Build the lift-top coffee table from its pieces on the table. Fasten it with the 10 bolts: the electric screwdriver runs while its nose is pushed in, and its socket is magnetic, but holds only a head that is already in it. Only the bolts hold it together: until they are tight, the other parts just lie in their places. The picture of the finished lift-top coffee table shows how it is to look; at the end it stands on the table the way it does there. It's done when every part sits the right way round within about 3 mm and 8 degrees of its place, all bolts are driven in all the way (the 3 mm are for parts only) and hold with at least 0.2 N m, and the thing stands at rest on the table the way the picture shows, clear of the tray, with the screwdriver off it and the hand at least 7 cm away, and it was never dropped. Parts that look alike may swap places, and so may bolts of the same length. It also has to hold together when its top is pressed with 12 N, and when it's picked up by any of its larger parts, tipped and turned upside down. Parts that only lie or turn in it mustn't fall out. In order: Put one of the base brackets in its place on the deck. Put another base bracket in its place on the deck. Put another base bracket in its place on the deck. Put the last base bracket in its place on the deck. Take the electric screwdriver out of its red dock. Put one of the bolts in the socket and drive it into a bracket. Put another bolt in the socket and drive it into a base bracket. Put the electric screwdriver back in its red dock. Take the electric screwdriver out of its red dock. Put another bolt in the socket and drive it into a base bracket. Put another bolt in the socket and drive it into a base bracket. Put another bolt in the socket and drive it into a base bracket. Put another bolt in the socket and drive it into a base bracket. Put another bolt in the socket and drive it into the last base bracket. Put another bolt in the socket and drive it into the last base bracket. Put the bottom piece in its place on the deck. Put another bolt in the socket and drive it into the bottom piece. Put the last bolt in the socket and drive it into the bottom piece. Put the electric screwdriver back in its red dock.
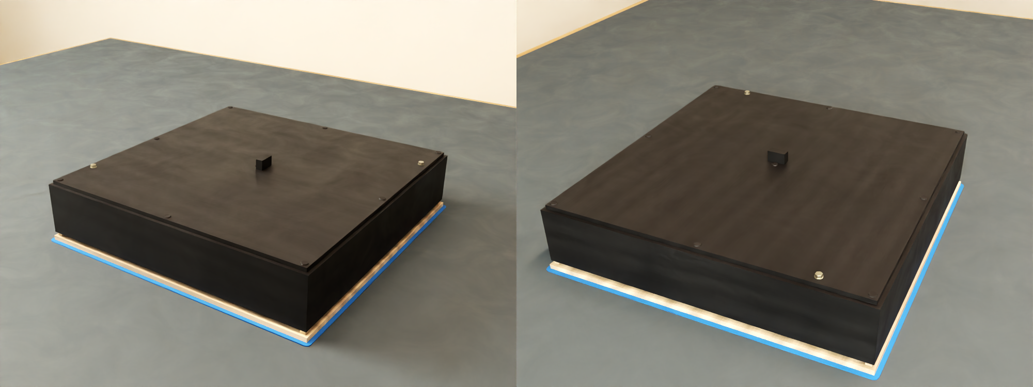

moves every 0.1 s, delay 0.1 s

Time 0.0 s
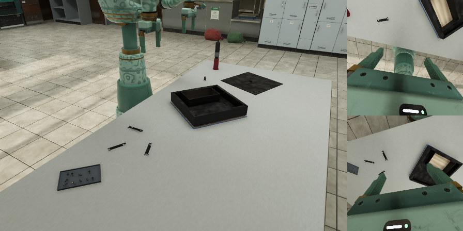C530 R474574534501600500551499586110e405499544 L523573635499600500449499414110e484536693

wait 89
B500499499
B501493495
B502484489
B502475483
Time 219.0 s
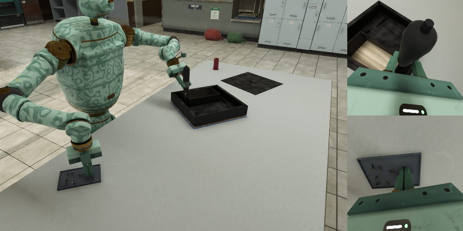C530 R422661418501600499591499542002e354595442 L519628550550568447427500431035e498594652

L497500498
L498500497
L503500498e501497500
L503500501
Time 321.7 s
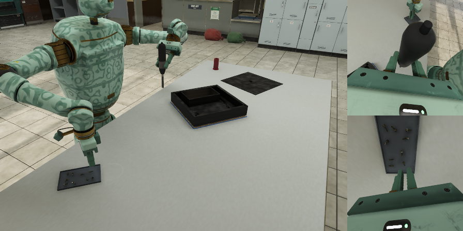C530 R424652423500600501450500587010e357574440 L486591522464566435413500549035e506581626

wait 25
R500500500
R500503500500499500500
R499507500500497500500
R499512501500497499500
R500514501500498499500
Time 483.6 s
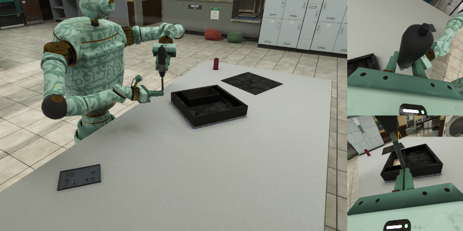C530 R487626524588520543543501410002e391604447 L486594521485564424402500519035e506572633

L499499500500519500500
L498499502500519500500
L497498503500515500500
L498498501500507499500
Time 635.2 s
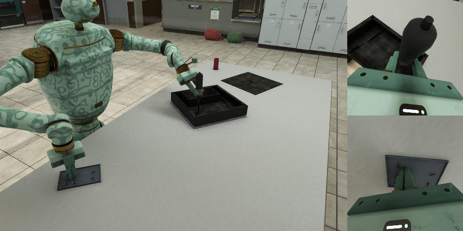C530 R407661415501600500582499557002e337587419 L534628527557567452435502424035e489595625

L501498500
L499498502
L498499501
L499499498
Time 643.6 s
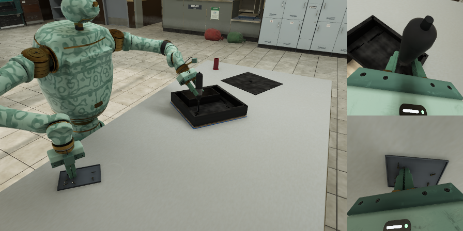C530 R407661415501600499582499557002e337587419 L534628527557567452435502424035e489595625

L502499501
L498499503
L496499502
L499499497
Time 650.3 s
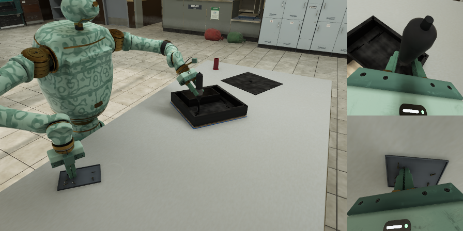C530 R407661415501600500582499557002e337587419 L534628527558567453435502424035e489595625

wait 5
L499499500
L499498500
L498497500
hold
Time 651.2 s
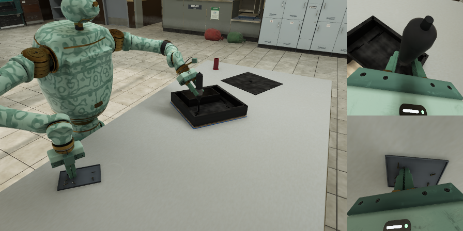C530 R407661415501600500582499557002e337587419 L534628527557567452435502424035e489595625

L499498499
L500498498
L500498500
L500498503
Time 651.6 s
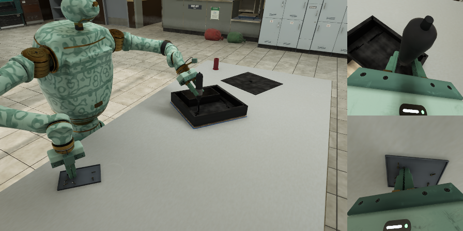C530 R407661415501600500582499557002e337587419 L534628527557567452435502424035e489595624

L498499502
L497499498
L499499497
L503499499
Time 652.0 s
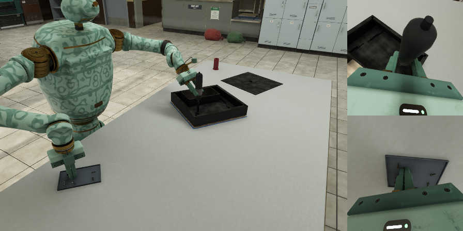C530 R407661415501600500582499557002e337587419 L534628527557567452435502424035e489595625

L502499501
L497499503
L496499501
L499499496
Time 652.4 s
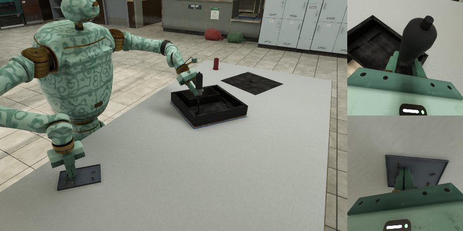C530 R407661415501600500582499557002e337587419 L534628527557567452435501424035e488595625

L502499497
L503500502
L500500504
L495500501
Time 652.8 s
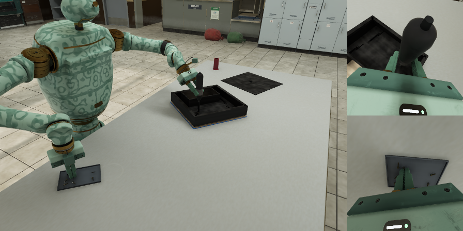C530 R407661415501600500582499557002e337586419 L534628527557567452435501424035e489595624

L498500498
L503500496
L502500500
L498500505
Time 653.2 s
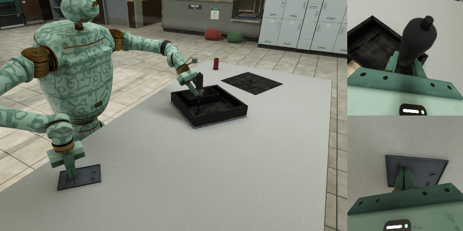C530 R407661415501600499582499557002e337587419 L534628527557567453435502424035e489595624

L497500502
L497500495
L501500495
L505500501
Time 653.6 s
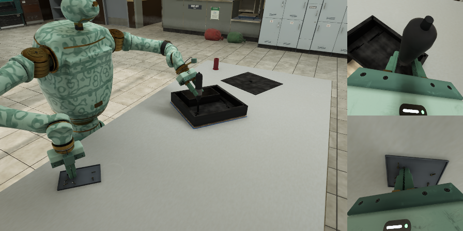C530 R407661415501600499582499557002e337587419 L534628527558567453435503424035e489595624

L502500503
L495500503
L495500498
L500500494
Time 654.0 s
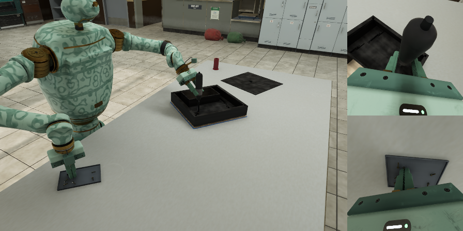C530 R407661415501600500582499557002e337587419 L534628527558566452435502424035e488596625

L502500497
L502501505
L500500505
L498500500
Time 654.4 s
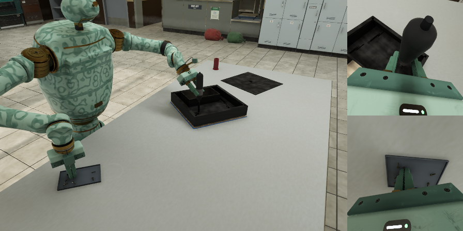C530 R407661415501600500582499557002e337587419 L535628527557566452435501424035e488596625

L498500497
L498501498
hold
L499501499
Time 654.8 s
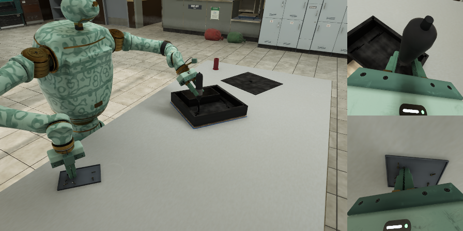C530 R407661415501600499582499557002e337587419 L534628527558566453435503424035e488596624

hold
hold
hold
hold
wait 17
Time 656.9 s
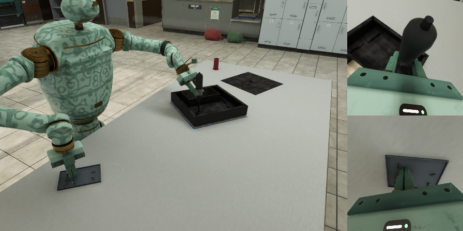C530 R407661415501600499582499557002e337587419 L534628527558566453435503424035e489596624

hold
hold
hold
hold
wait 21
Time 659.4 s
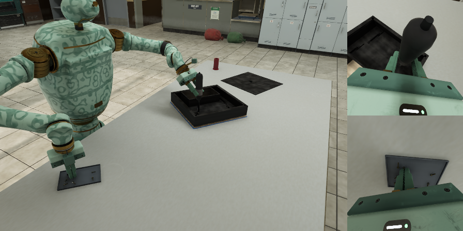C530 R407661415501600499582499557002e337587419 L534628527558566452435503424035e488596624

hold
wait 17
L499499500
L499498500
L499497500
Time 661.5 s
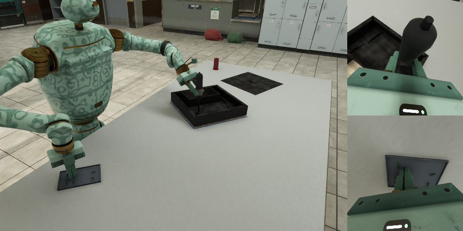C530 R407661415501600500582499557002e337587419 L534628527558566452435502424035e488596624

L499496500
L500495500
L500495500
hold
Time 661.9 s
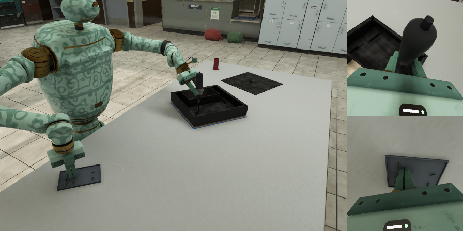C530 R407661415501600500582499557002e337587419 L534627527557567452435501424035e489595624

hold
hold
hold
hold
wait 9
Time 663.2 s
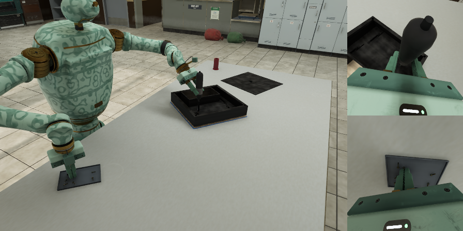C530 R407661415501600500582499557002e337587419 L534627527557567452435501424035e489595624

hold
hold
hold
hold
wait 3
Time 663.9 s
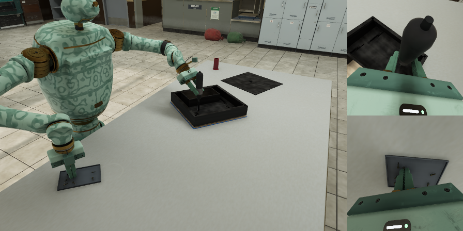C530 R407661415501600500582499557002e337587419 L534627527557567452435501424035e489595624

hold
hold
hold
hold
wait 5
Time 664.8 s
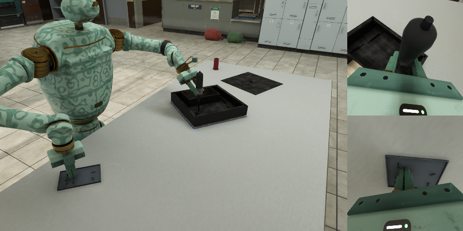C530 R407661415501600500582499557002e337587419 L534627527557567452435501424035e489595624

hold
hold
hold
hold
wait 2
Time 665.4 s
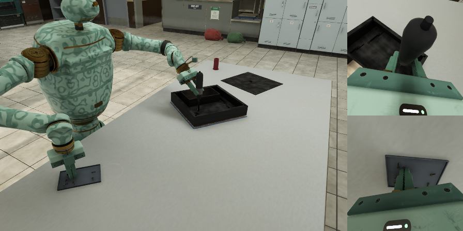C530 R407661415501600500582499557002e337587419 L534627527557567452435501424035e489595624

hold
hold
hold
hold
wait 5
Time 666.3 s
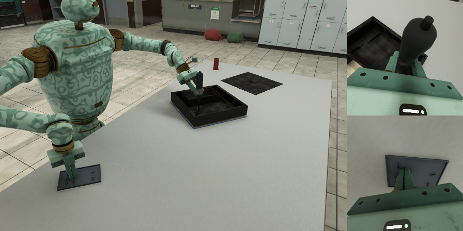C530 R407661415501600500582499557002e337587419 L534627527557567452435501424035e489595624

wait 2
L499499500
L498500499
hold
L498500499
L499500499
hold
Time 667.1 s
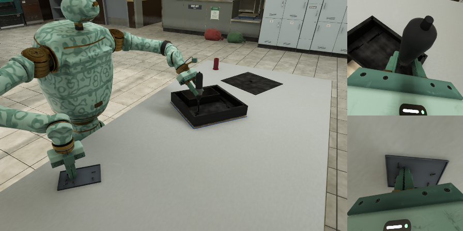C530 R407661415501600500582499557002e337587419 L534628526557567452435501424035e489595624

L499499501
hold
L499499500
L499499499
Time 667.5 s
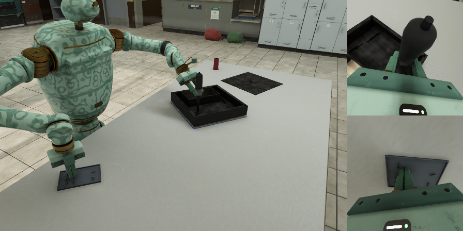C530 R407661415501600500582499557002e337587419 L534628526557567452435501424035e489596624

L500499500
hold
L499498501
L498498501
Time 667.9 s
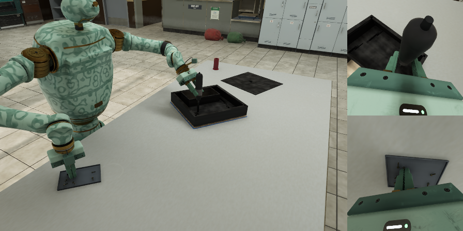C530 R407661415501600500582499557002e337587419 L534628526557567452435501424035e489596624

L499499499
L501499498
L500499500
L499498503
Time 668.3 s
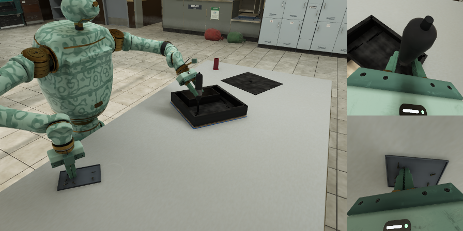C530 R407661415501600500582499557002e337587419 L534628526557567452435502424035e489596624

L498498501
L498499499
L500499499
L502499500
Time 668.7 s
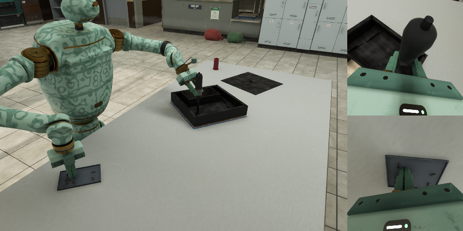C530 R407661415501600500582499557002e337587419 L533628526557567452435502424035e489596624

L500498501
L497498502
L498499501e500497501
L500500500
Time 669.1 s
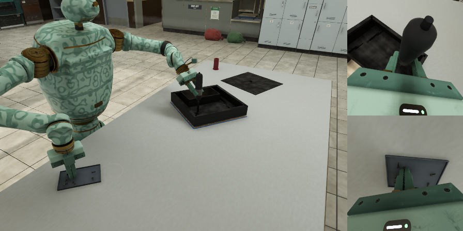C530 R407661415501600500582499557002e337587419 L533628526557567452435501424035e488596624

L500500499
hold
hold
hold
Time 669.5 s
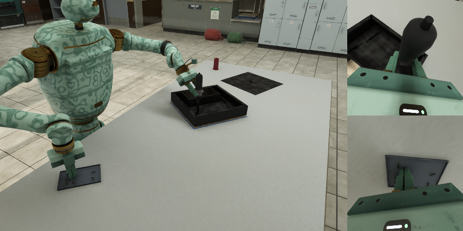C530 R407661415501600500582499557002e337586419 L534629526557567452435501424035e489595624

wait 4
L499499500
L499502500
L499505500
L500506501
L500506501
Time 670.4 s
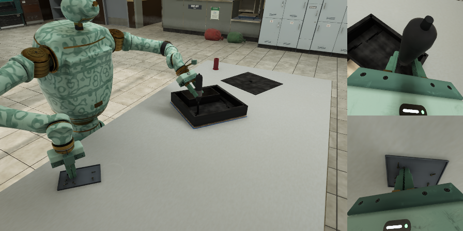C530 R407661415501600500582499557002e337586419 L533630526557567452435502424035e489596624

L500506500
L500505500
L500505500
L500505500
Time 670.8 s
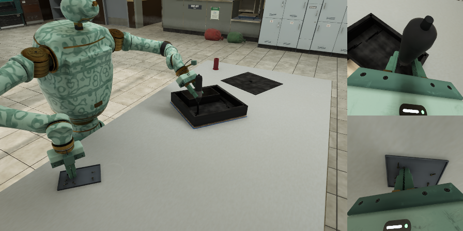C530 R407661415501600499582499557002e337586419 L533631526557566452435502424035e488596624

L500506500
hold
hold
L500506500
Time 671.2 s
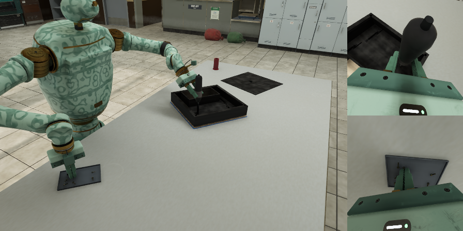C530 R407661415501600499582499557002e337586419 L533631526558566452435502424035e488597624

hold
L500506500
hold
L500507500
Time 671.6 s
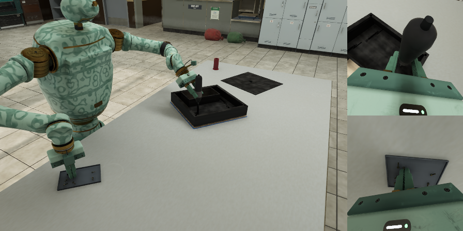C530 R407661415501600499582499557002e337586419 L533631526558566452435502424035e488597624

hold
hold
hold
hold
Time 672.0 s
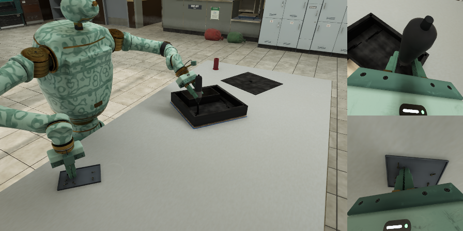C530 R407661415501600499582499557002e337586419 L533631526558566452435502424035e488597624

hold
hold
hold
hold
